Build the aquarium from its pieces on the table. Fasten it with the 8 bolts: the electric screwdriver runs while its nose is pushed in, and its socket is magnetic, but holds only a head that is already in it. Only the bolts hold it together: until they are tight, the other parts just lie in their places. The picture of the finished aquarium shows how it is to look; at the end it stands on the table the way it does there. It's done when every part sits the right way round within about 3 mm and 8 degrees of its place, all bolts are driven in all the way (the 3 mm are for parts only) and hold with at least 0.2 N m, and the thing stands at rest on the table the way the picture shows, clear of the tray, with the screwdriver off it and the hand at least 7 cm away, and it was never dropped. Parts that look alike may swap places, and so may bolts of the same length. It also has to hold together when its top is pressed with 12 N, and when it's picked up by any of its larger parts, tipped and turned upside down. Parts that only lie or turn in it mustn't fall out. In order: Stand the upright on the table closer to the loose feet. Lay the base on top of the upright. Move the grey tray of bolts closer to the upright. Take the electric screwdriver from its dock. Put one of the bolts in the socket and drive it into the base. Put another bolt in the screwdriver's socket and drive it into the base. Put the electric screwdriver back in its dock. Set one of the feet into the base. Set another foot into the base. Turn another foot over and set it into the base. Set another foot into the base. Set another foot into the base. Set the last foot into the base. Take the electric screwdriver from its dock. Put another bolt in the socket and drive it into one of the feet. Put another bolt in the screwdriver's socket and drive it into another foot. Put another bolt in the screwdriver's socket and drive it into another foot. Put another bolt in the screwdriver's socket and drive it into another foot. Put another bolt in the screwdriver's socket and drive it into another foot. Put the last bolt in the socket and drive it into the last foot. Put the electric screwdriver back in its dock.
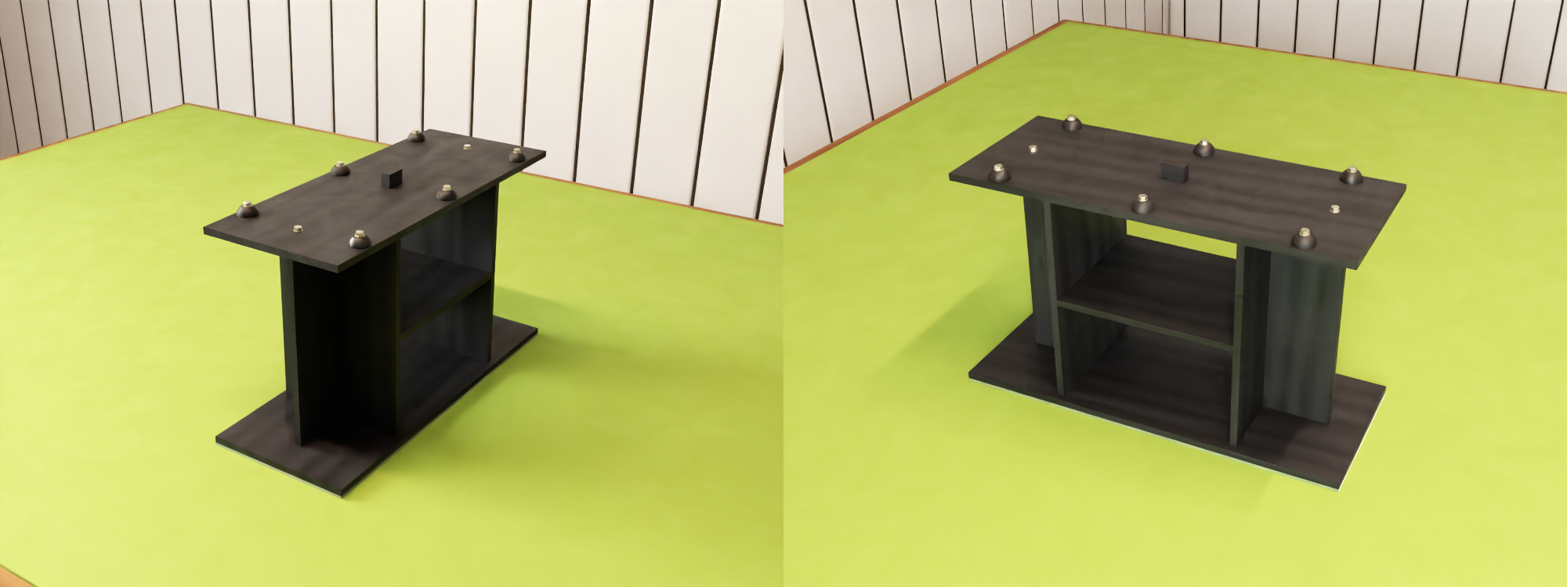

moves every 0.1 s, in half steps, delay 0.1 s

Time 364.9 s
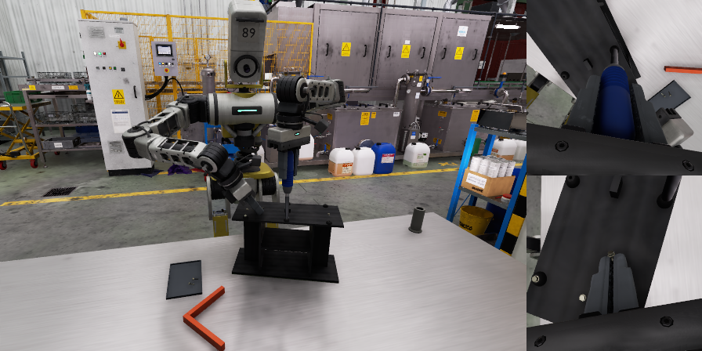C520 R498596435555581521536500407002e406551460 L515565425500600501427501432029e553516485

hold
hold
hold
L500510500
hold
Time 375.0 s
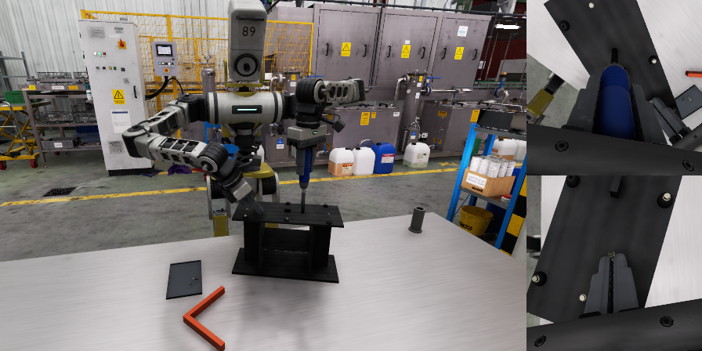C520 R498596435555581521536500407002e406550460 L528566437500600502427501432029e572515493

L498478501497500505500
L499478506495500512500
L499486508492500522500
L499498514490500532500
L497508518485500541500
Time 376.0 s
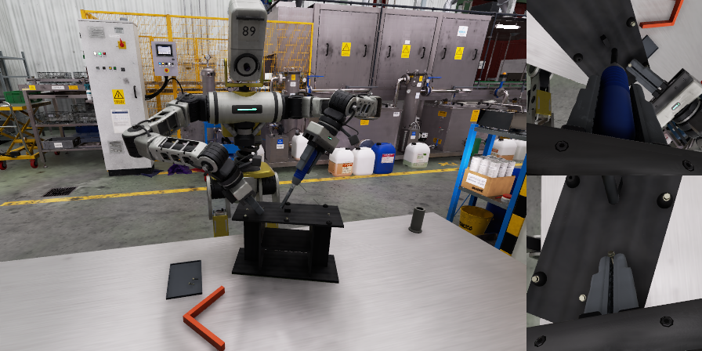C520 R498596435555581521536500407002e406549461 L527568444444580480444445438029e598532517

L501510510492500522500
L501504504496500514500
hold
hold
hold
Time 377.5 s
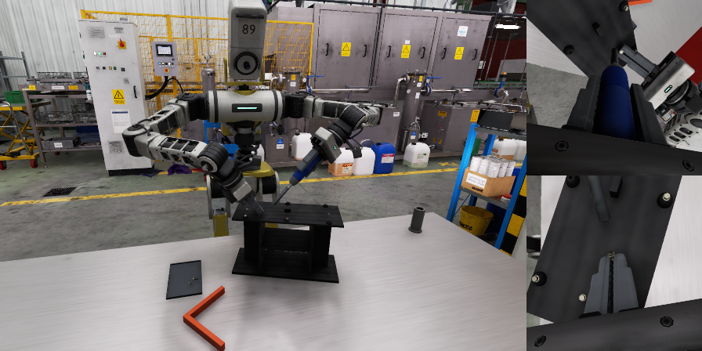C520 R498596435555581521536500407002e406550461 L527570446433570476453434442029e601536522

L486498496
L481498493
L480498491
L481500493
L485502494
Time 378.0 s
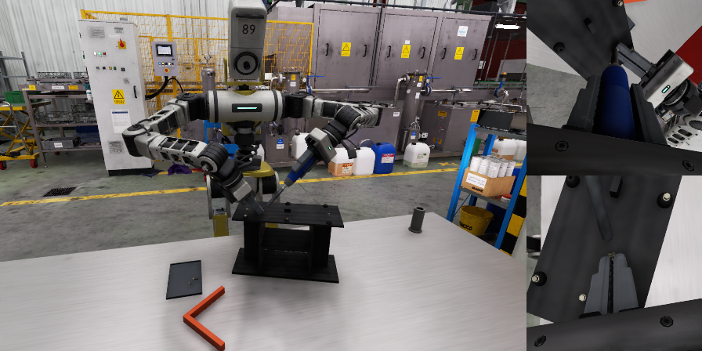C520 R498596435555581521536500407002e406550461 L522570444433570476453434442029e599537518

L492504496
L495504497
hold
L497500500
L497502500
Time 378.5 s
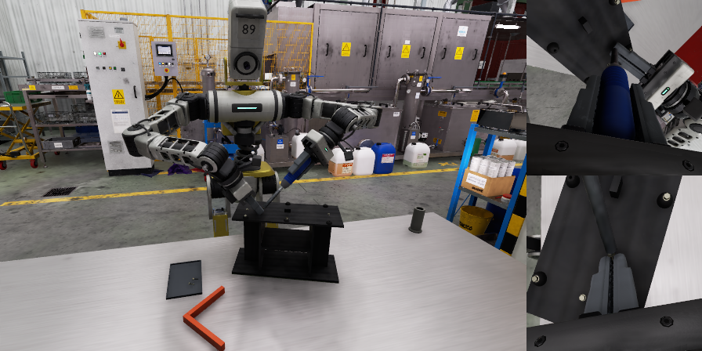C520 R498596435555581521536500407002e406550461 L521571444433570476453434442029e598537517

L496504498
L495504497
L492508496
L489510496
L490510498
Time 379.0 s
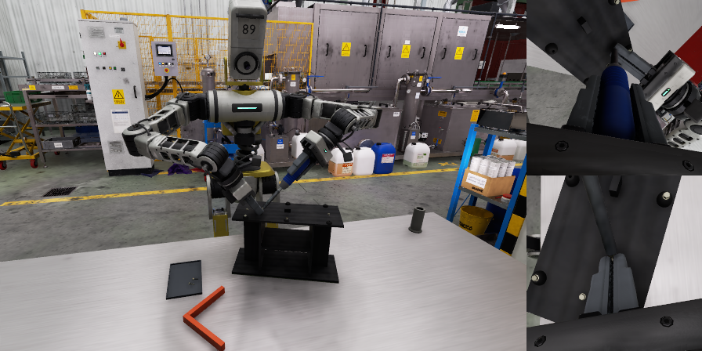C520 R497596435554581521536500407001e406549461 L520572443432570476453434442029e597537516

R503500500 L492510496
L493510498
hold
hold
L497504500
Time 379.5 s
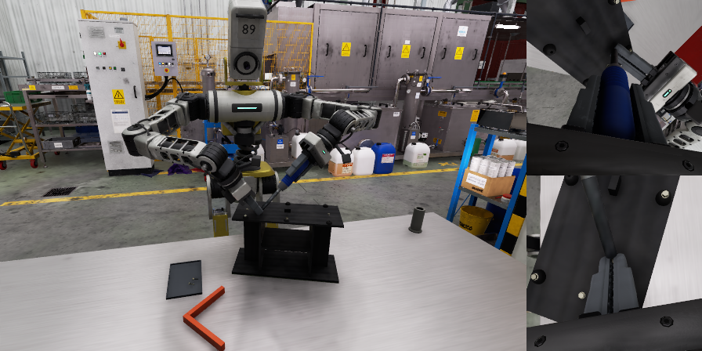C520 R497596434554581521536500407001e406549461 L519572443432570476453434441029e597538515

L500502500
L500500500
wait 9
R504498502
R504496502500500497514
R504496502500500497512
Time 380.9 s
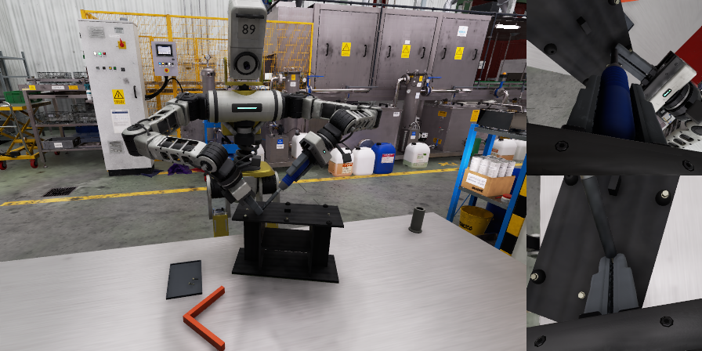C520 R497596434554581521536500407002e406549461 L519572443432570476453434442029e597538516

hold
hold
hold
L504494502
L511488504
L515482506
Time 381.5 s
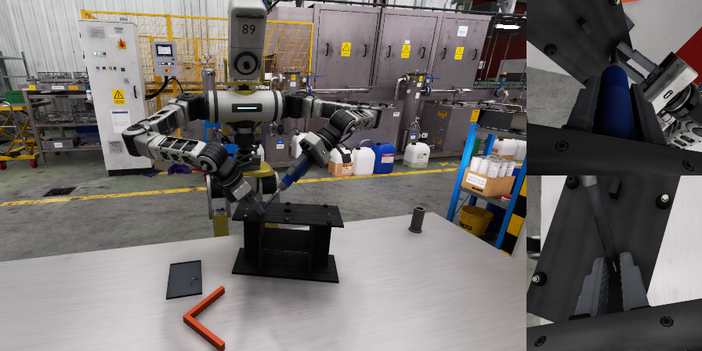C520 R498596435555581521536500407014e406550461 L520572443433570476453434442029e597537516

L516482507
L512486505
hold
hold
hold
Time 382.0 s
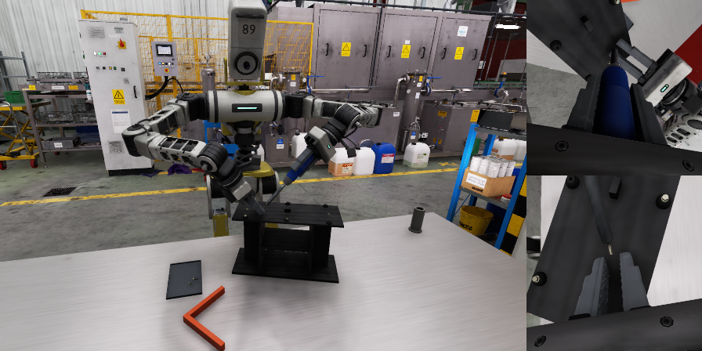C520 R498596435555581521536500407014e406550461 L522569444433570476453434442029e599536518

hold
hold
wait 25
R498494501 L503496500
R497488500 L507492502502500499500
R492482496498496501500 L507480505504500492500
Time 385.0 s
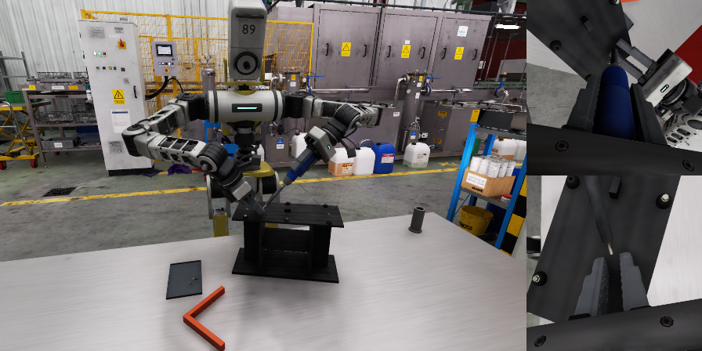C520 R497595435555581521536500407014e405549461 L523568444433570476453434441029e599536518

R485476494496492501500 L506470508506500482500
R473472489487484500500 L501462510511500470500
R462470485480474501500 L497456513516502460500e467432457
R448472478474462500500e478478502 L493460514520500449500
R440474475467452501500 L487468513521500441500
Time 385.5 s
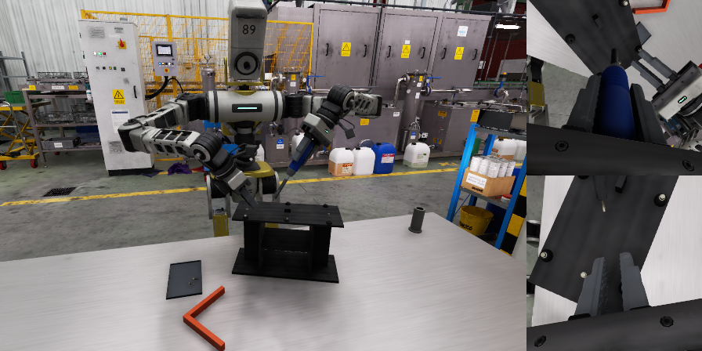C520 R490588432551584520551490415014e401545461 L524559447454588485437456436029e591521509

R437484472463444502500 L485482513519500445500
R439500473461438504500 L483494511517500455500
R443516475463434505500 L486504509512500467500
R450530477465432505500 L489508506508500478500
R456546482467432507500 L495508504504500489500
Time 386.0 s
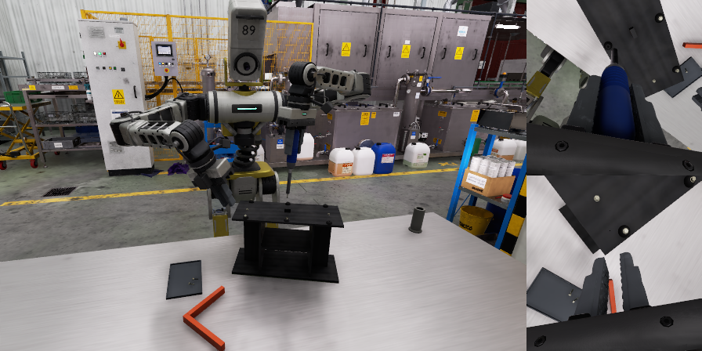C520 R473587424538591515588469463014e397543462 L520557450496600500427497432029e575510497

R463560484468432508500e498510504 L498502501
R467568486471430509500
R471572487472428507500
R470574486475428508500
R467572486478428511500 L500498500502500499500
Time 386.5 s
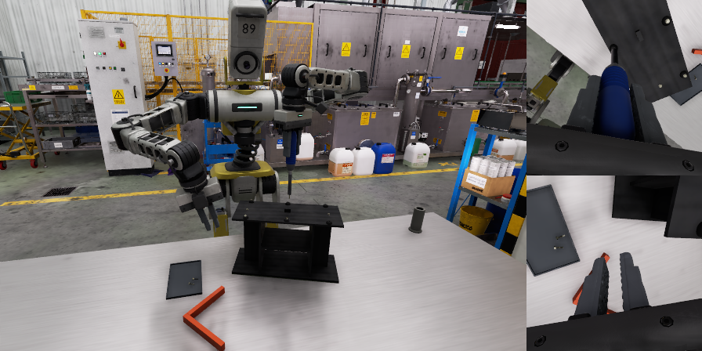C520 R464605420523597509590475535014e398548463 L520558450499600501427500432029e575509497

R467572486479428512500e510514499
R470572486482426513500
R471568487485428513500
R470566489486432512500
R473556489491440510500
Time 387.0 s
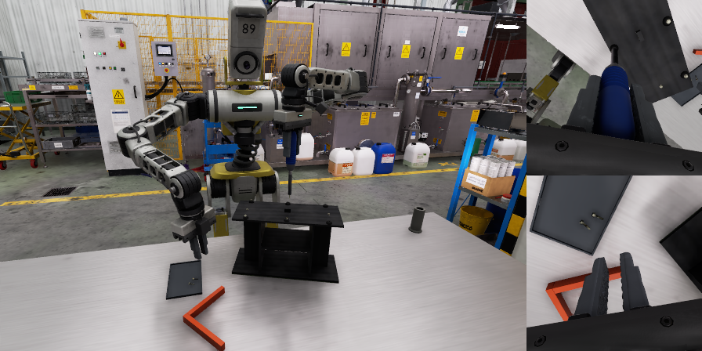C520 R455625416508600503548493587014e401553463 L520557450499600502427501432029e574509496

R478546489493450511500
R485532492496464508500
R491522495497476505500
R493510498497488503500
hold
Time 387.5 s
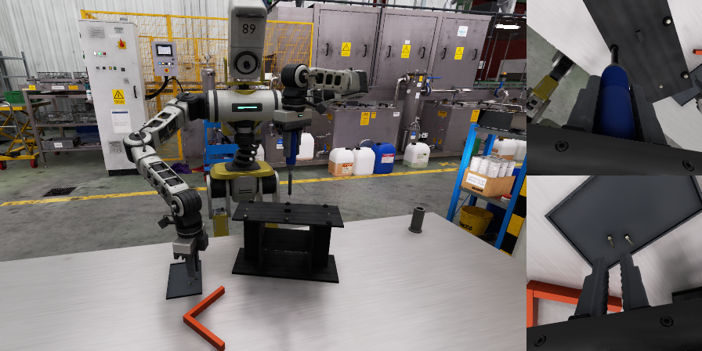C520 R450635414499600500513500599014e404556463 L520557450499600502427501432029e574509496

hold
R500500500
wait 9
R500504500500498500500 L497502503
R500510500500496500495 L495504504
R500518500500496500500 L495508504
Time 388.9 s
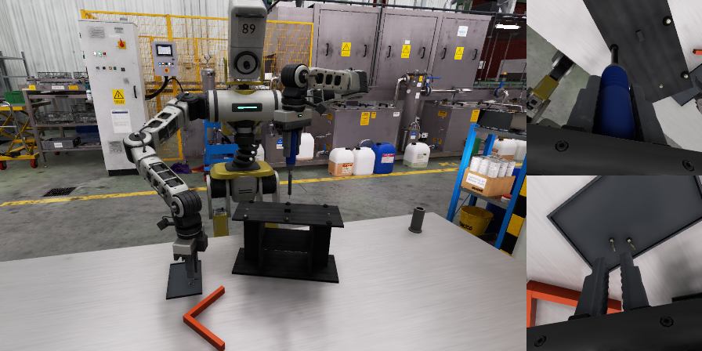C520 R450636414500600500512500599014e404556463 L519558451499600502427501432029e574509496

R501524502500494500500 L495510504
R501524502500494500500 L497508503
R500522500500496500500e507504499 L498506501
R500518500 L500504500
R500514500
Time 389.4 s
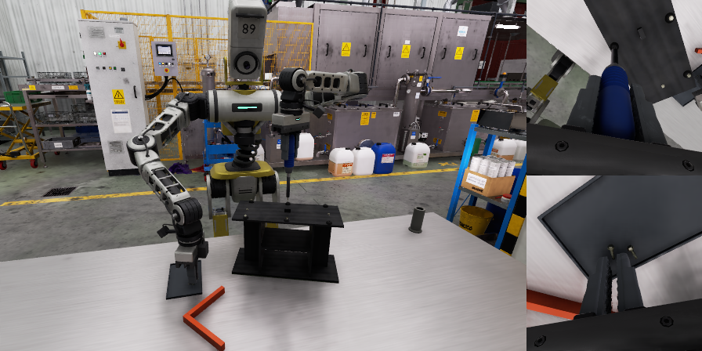C520 R450642414499600500508500600007e406559463 L518560451499600502427501432029e574511496

R500512500500498500500 L500500500
R502508499
R500506500 L500504500
L500506500
hold
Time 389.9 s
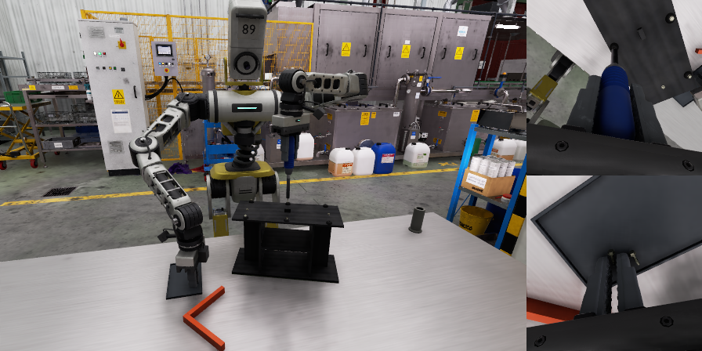C520 R450644414500600500507500600007e407560464 L518561451499600502427501432029e574511496

R500502500500500500492
hold
hold
hold
hold
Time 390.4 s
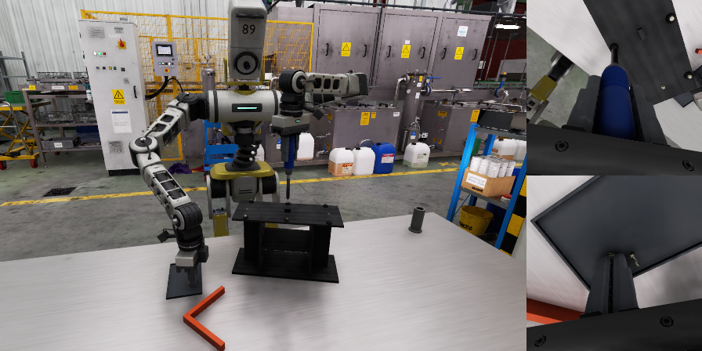C520 R450644414500600500507500600001e407560464 L518561451500600501427501432029e574511496

hold
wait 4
L501502502
L501496502
hold
hold
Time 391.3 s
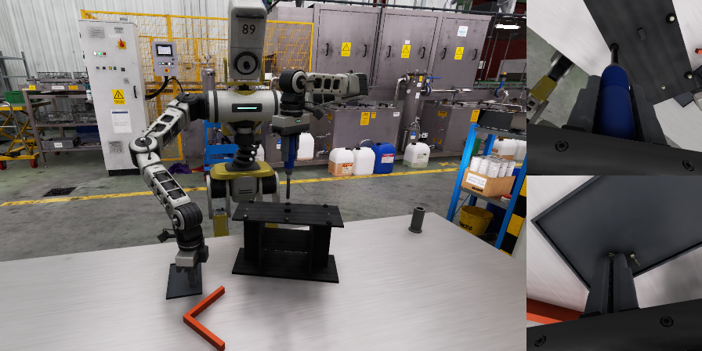C520 R450644414500600500507500600002e407560464 L519561451499600502427501432029e575511496

L500500500
L500504500
L500504500
L500504500
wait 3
L502502499
L502498499
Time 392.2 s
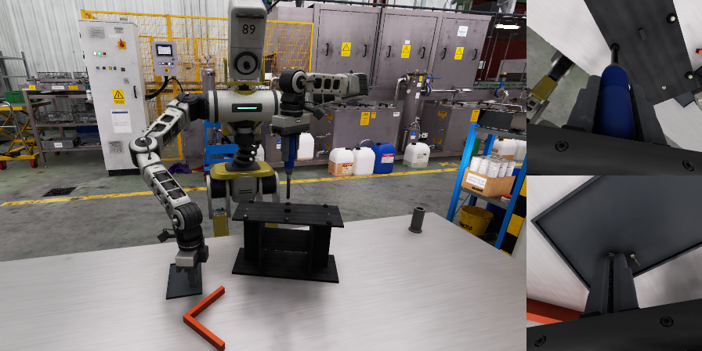C520 R450644414500600500507500600002e407560464 L519561451499600502427501432029e575511496

L502496499
hold
L500498500
L499504498
L499506498
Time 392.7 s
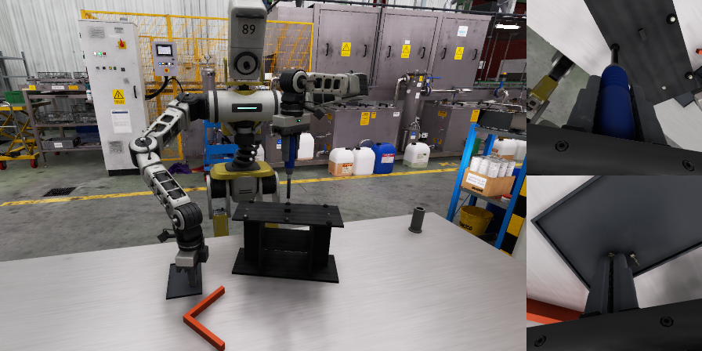C520 R450644414500600500507500600002e407560464 L519561451499600502427501432029e575511496

hold
hold
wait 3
L500500500
L498504501
hold
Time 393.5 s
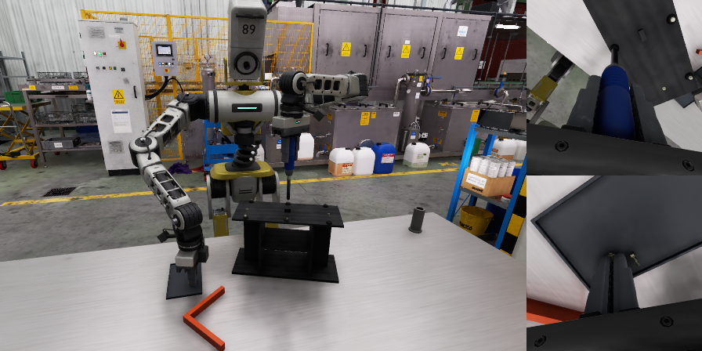C520 R450644414500600500507500600002e407560464 L519562451499600502427501432029e575512496

L499504498
L499504498
L500504500
hold
hold
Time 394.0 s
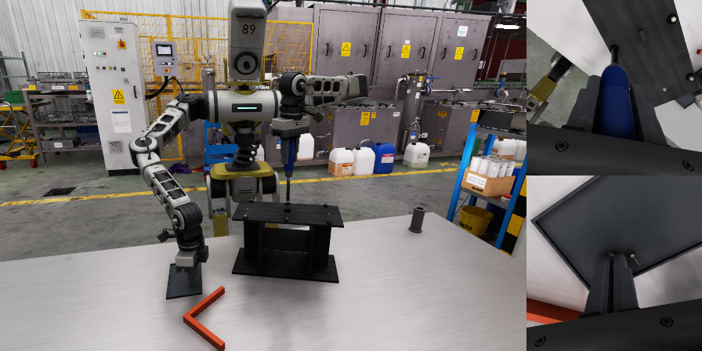C520 R450644414500600500507500600002e407560464 L519563451499600501427501432029e575512496

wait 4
L502502499
L504502499
L507502499
hold
L499502498
L497502500
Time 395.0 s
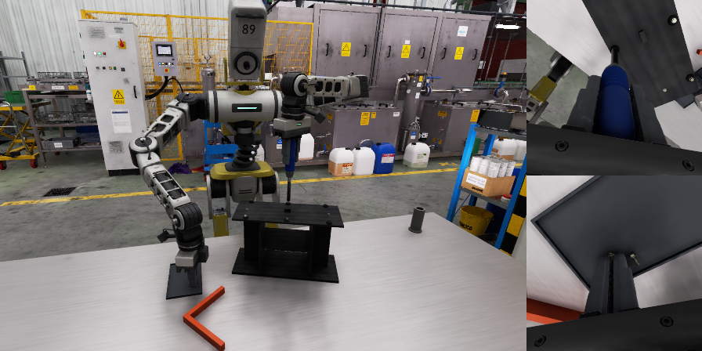C520 R450644414500600500507500600002e407560464 L519563451499600502427500432029e575513496

hold
hold
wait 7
R500496500
R500490500 L500504500
R502478499499496498500 L500506500
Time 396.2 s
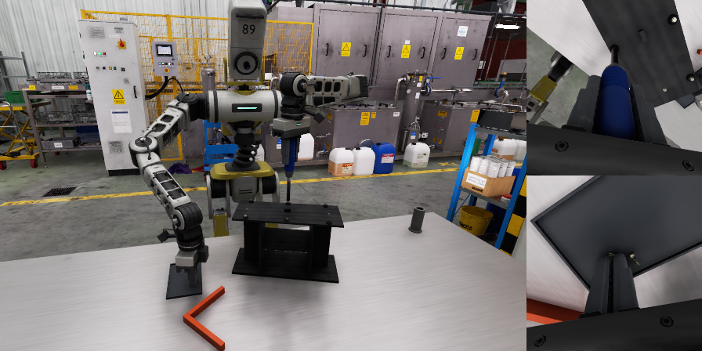C520 R450644414499600500507500600002e407559464 L519563451499600502427501432029e575512496

R506468501500490497500 L500510500500502500500
R509456505499478496500 L500510500
R516446510498466494500 L500510500
R523438512495452491500 L499510498
R528434515493440488500
